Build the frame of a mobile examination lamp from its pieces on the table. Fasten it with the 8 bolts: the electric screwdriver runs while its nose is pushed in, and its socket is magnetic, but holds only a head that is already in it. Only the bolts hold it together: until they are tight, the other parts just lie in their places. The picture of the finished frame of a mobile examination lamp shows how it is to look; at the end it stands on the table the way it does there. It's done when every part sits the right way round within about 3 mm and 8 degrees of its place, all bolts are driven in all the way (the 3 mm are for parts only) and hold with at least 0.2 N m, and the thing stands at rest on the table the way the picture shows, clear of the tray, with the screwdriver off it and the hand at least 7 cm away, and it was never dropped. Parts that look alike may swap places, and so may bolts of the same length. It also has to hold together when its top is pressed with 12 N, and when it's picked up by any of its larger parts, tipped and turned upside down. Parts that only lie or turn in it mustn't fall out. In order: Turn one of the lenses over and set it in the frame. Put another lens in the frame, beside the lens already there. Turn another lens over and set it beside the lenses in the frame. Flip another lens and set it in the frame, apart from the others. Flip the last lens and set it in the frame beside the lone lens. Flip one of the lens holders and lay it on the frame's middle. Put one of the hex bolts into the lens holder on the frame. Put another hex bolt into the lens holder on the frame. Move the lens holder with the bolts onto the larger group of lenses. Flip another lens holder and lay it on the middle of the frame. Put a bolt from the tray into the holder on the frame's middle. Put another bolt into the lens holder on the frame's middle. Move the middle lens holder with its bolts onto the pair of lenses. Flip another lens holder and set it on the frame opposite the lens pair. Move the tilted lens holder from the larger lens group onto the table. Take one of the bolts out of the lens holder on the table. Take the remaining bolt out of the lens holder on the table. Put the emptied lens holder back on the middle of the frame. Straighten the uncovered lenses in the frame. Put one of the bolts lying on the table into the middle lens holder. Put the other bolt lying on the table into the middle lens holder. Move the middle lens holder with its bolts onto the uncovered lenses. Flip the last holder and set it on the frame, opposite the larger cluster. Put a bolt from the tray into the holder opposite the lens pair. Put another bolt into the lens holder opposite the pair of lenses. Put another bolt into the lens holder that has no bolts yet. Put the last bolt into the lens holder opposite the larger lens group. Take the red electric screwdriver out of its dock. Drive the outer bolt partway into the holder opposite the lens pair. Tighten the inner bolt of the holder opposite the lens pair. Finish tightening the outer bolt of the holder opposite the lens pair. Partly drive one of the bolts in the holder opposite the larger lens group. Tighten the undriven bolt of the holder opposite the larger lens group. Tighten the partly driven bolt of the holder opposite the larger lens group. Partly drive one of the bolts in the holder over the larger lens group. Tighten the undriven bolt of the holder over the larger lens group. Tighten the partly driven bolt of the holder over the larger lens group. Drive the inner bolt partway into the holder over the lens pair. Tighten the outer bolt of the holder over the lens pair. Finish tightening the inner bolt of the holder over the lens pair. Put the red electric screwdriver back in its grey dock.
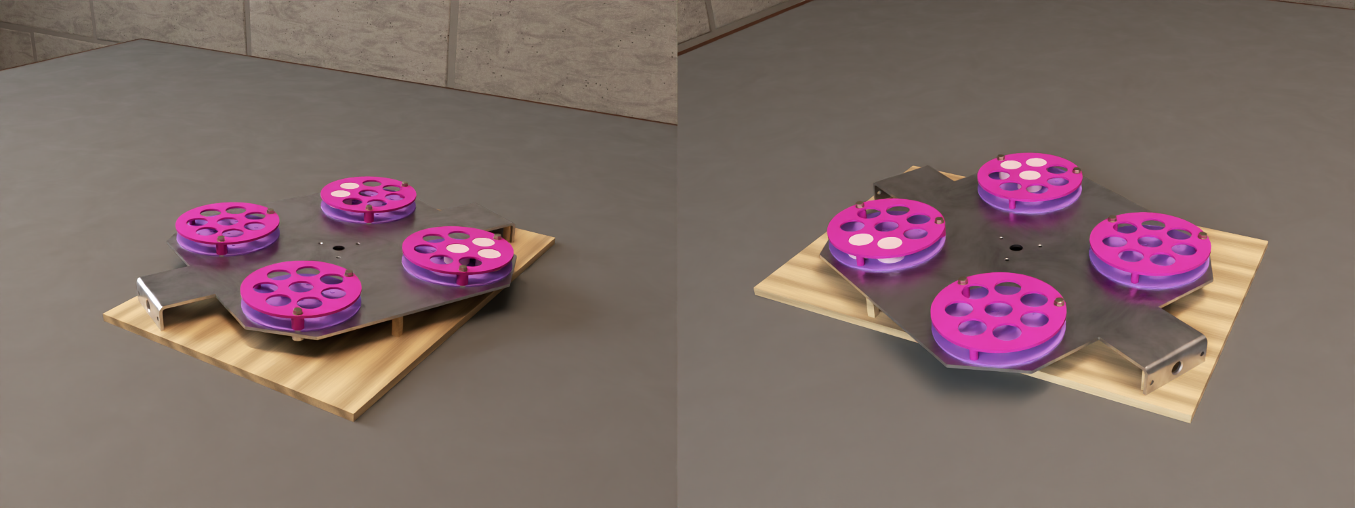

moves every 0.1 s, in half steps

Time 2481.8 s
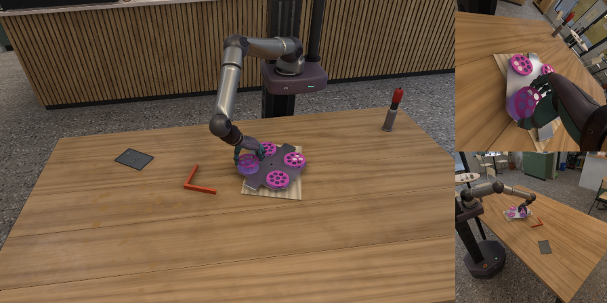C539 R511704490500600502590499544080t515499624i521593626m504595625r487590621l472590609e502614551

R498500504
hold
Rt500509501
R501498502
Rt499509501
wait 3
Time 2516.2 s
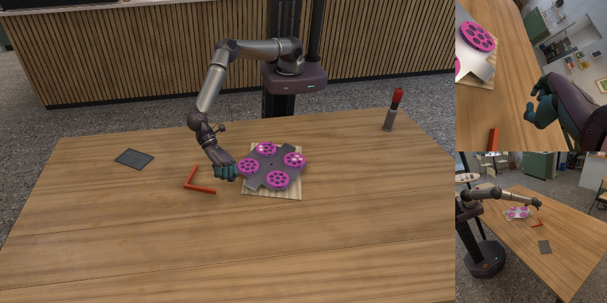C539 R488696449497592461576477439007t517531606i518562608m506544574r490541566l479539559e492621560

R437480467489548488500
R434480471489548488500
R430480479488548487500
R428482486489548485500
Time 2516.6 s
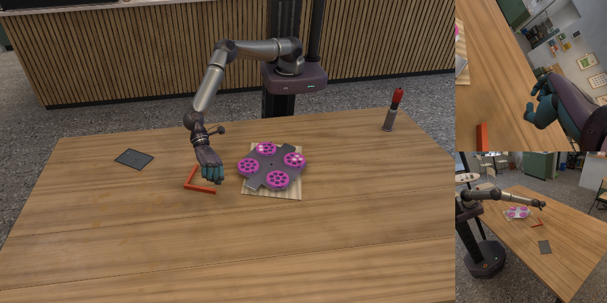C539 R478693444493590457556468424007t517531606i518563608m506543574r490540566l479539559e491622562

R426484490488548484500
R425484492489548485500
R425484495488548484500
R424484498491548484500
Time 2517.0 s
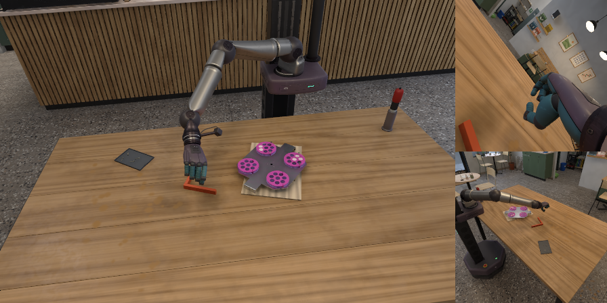C539 R465691442489588455532460414007t517531606i518563608m506543574r490540566l479539559e489623565

R423486499490548483500
R421486503490548483500
R420488509490548483500
R420490516491548484500
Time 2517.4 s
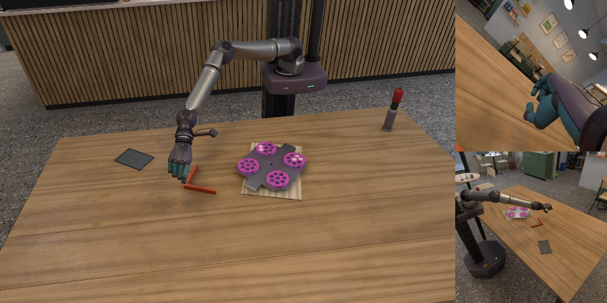C539 R453689442486587453505453412007t517531606i518563608m506543574r490540566l479539559e488624566

R422494522491548484500
R421496527492548481500
R421496530492548481500
R417498533492548481500
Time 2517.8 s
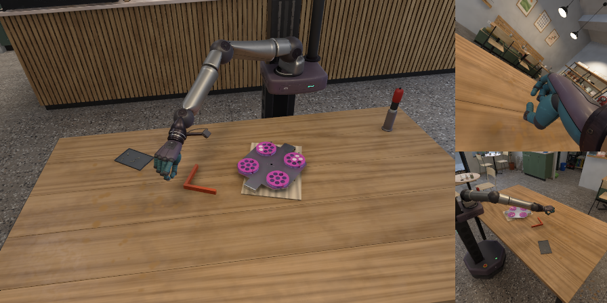C539 R440688446482587453477450416007t517531606i518563608m506543574r490540566l479539559e487625568

R421498535492548481500
R424500538492548481500
R427502543492548481500
R428504547492546481500
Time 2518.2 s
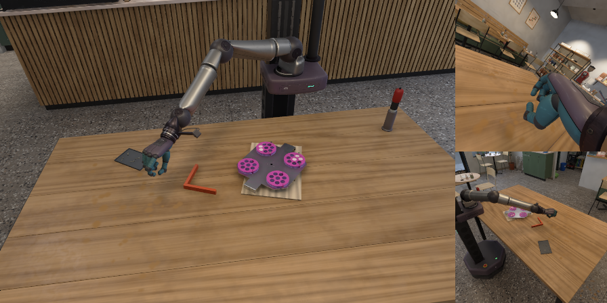C539 R427689451479586454452450428007t517531606i518563608m506543574r490540566l479539559e487624568

R430506550492546481500
R431508555492548481500
R435510557492548481500
R436512559493548480500
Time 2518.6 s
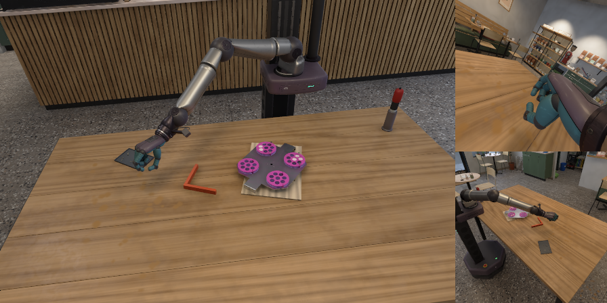C539 R416690459477586455430453446007t517531606i518563608m506543574r490540566l479539559e488622568

R439514562493548480500e513490483
R443514564493546480500
R448516568493548480500
R451518572494546482500
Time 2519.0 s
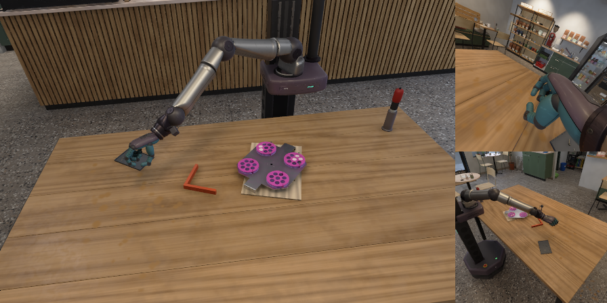C539 R407693469475587457414460467007t517531606i518563608m506543574r490540566l479539559e489621566

R458522575496548481500
R460526578496546481500
R463528579495546479500
R465528577495546479500
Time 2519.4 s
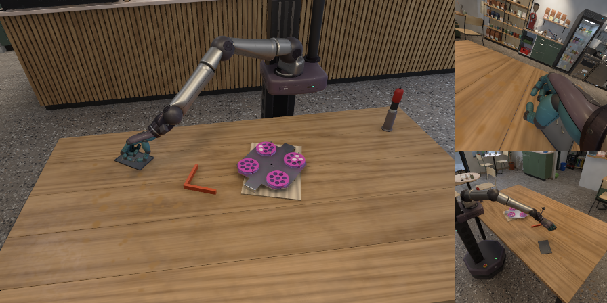C539 R400697481475588461405469492007t517531606i518563608m506543574r490540566l479539559e488621568

R468526578495548479500
R471526580496548481500
R477528581496548481500
R485530582498546480500
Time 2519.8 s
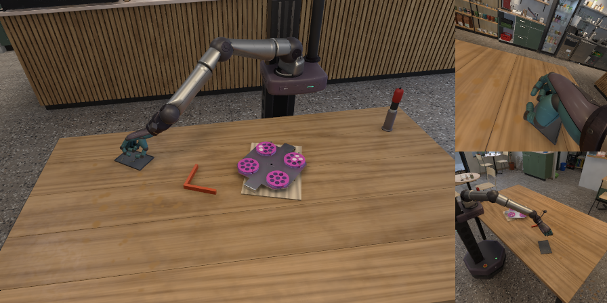C539 R395701493475590465404480517007t517531606i518563608m506543574r490540566l479539559e487623570

R491530583498546480500
R494530584498546480500
R497530584498546480500
R499528577498544480500
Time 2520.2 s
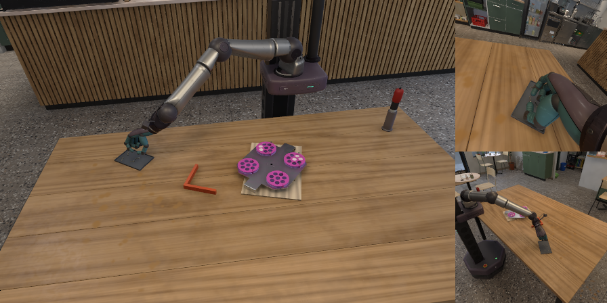C539 R394707506477592469409491541007t517531606i518563608m506543574r490540566l479539559e485624573

R498524568497538482500
R499518557499530486500
R501514542500522490500
R502508526501514494500
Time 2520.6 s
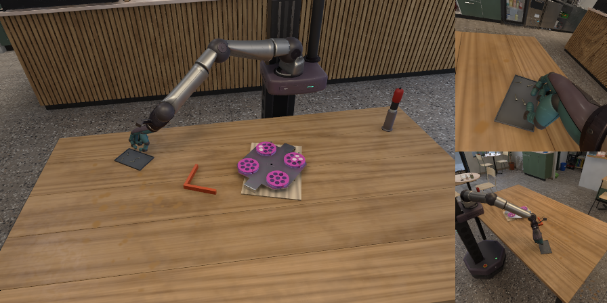C539 R393710516479594472418499557007t517531606i518563608m506543574r490540566l479539559e484626575

R501502514500508497500
hold
hold
hold
